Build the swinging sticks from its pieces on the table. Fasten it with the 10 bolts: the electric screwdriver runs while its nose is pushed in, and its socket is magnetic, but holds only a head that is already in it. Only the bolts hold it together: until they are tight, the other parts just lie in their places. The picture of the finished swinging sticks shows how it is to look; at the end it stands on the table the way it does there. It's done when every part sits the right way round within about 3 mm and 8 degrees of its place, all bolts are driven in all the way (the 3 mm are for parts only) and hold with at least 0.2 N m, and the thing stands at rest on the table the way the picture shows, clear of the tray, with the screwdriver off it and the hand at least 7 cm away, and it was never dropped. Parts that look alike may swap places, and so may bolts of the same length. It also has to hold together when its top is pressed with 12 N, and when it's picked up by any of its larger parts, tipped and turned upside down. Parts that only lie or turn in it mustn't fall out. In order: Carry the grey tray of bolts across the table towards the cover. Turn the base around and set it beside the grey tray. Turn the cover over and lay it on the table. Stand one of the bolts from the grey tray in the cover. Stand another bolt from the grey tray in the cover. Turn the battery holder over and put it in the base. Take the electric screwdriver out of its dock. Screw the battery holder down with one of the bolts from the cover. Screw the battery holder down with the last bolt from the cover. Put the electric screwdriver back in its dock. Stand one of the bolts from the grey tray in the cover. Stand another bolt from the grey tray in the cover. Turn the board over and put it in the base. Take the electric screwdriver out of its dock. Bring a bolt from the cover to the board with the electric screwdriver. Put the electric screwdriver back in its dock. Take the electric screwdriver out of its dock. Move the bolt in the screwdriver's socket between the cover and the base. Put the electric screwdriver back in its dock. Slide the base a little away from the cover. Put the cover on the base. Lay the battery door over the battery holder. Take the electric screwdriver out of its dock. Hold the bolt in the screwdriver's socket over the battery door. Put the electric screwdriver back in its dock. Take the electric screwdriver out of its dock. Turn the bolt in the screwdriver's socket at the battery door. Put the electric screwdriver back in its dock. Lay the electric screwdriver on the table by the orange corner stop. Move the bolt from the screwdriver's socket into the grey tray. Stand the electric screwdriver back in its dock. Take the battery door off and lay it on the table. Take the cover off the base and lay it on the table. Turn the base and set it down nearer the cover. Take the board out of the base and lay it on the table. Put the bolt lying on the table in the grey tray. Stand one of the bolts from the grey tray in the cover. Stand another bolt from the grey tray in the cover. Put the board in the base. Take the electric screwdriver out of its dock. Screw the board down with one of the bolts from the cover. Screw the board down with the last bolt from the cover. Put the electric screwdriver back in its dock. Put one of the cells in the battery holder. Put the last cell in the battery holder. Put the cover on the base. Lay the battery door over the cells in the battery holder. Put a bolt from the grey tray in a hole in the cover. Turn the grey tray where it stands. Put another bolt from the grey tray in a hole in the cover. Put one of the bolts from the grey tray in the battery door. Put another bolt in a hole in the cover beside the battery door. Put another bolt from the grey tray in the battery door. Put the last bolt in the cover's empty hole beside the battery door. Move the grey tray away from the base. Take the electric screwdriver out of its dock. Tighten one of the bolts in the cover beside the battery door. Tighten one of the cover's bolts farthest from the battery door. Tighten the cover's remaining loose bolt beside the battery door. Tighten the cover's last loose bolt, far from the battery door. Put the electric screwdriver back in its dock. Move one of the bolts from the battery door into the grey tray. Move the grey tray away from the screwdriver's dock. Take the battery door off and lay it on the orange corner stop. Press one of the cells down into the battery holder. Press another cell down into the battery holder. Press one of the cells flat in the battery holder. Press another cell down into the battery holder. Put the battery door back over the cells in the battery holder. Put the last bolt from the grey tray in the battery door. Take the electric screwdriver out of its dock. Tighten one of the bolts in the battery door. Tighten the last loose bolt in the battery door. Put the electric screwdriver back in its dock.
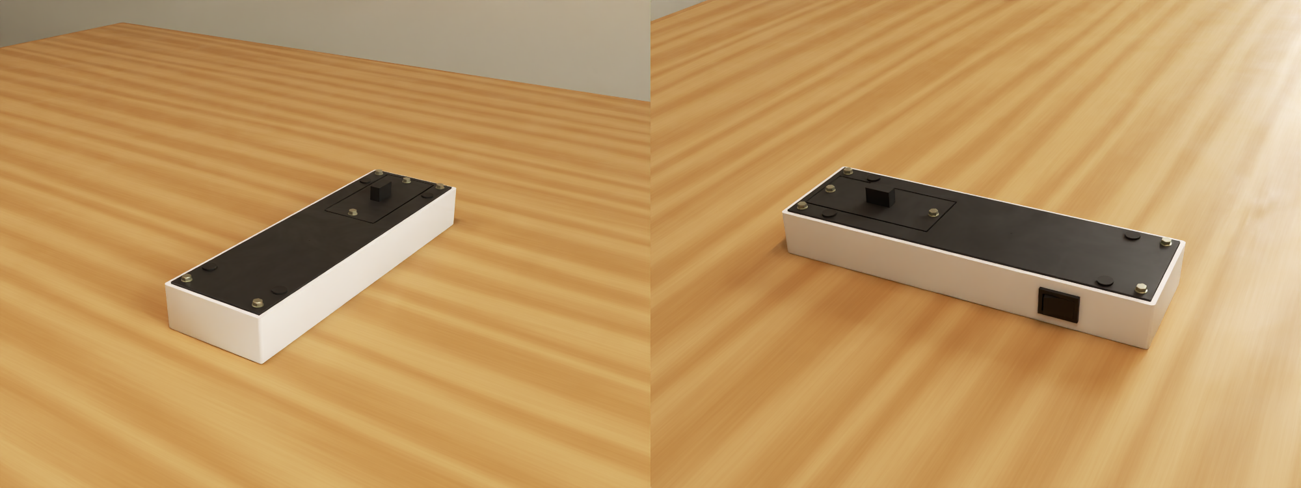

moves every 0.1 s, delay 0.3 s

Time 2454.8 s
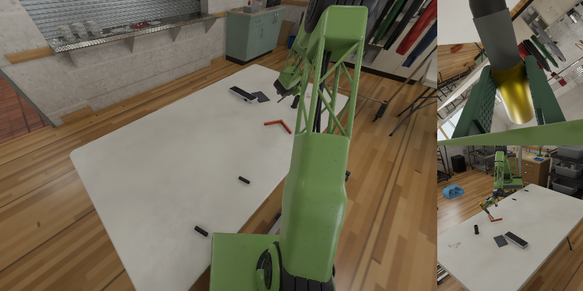C548 R629629499567532567447458574034e572516386 E502548

R508481514498499480500
R505487510498500485500
R503492506499500491500
R502496502500500496500
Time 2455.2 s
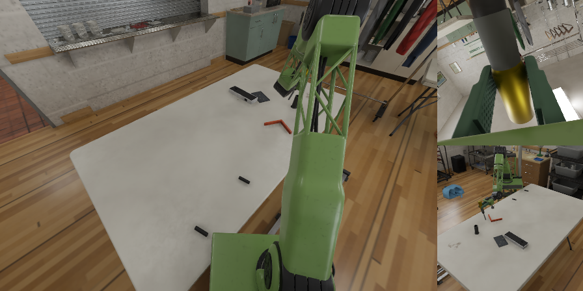C548 R634618507570508571431487571034e574522391 E502548

R501499500500500498500
R500500500
hold
hold
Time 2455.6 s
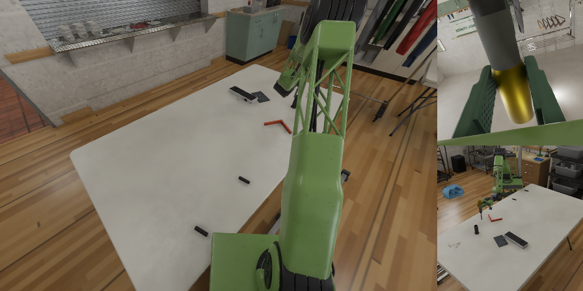C548 R636614510571499570430499571034e575525393 E502548

hold
hold
hold
hold
hold
hold
hold
hold
hold
hold
hold
hold
hold
R500499500
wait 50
R501500501
R507501507
R515503513
R519505517
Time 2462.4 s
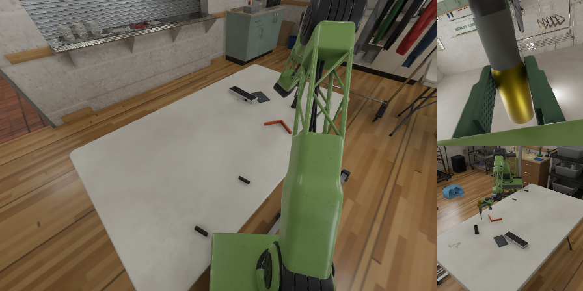C548 R636614511571499570430500571034e575525393 E502548

R520504520
R519504521
R518505520
R515503515500499500500
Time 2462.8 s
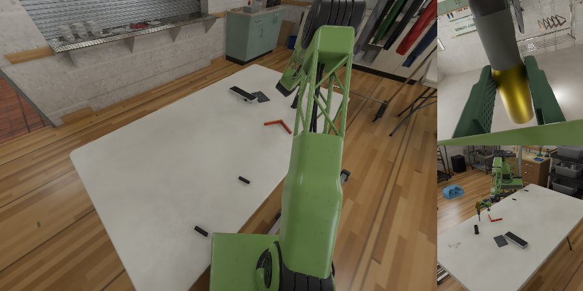C548 R642616516571499570430500571034e578529396 E502548

R512502510
R508501506
hold
R500499500
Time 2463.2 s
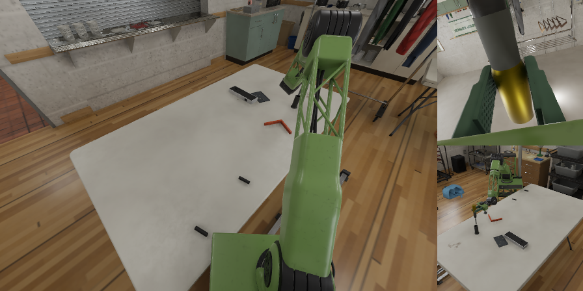C548 R649618524571499571429500571034e583536400 E502548

R500499500
hold
hold
hold
